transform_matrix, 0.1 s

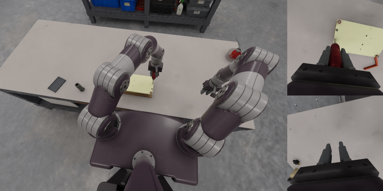R 426 -370 214, -1 1 -100, 0 100 1, 27. L 507 9 234, -2 0 -100, 0 100 0, 34. Base. Camera 2 7 988, 39 6 -92, 16 -99 0
right matrix: -1.000 -0.003 -0.011 0.426 -0.003 1.000 0.009 -0.370 0.011 0.009 -1.000 0.214; gripper: 0.027
left matrix: -1.000 0.002 -0.023 0.507 0.002 1.000 0.004 0.009 0.023 0.004 -1.000 0.234; gripper: 0.034
base: 0.000 0.000 0.000

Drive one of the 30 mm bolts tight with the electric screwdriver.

left matrix: -1.000 0.002 -0.023 0.507 0.002 1.000 0.004 0.009 0.023 0.004 -1.000 0.232; gripper: 0.024
